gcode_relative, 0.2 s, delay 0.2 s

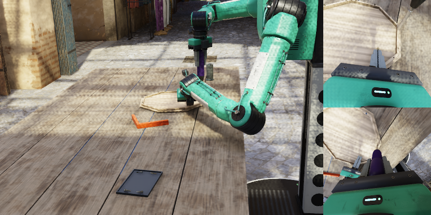R 407 -145 181, 0 0 -100, -71 -70 0, 33. L 455 -27 19, 12 -76 -64, -99 -15 0, 2. Base. Camera 268 1773 589, 17 -94 -31, -99 -16 -5

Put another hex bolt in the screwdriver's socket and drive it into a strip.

T1 G91 G1 X-0.2 Y-0.4 Z1.3 A0.0 B0.0 C0.0 S23.4
T2 G91 G1 X0.0 Y0.0 Z0.0 A0.0 B0.0 C0.0 S0.0
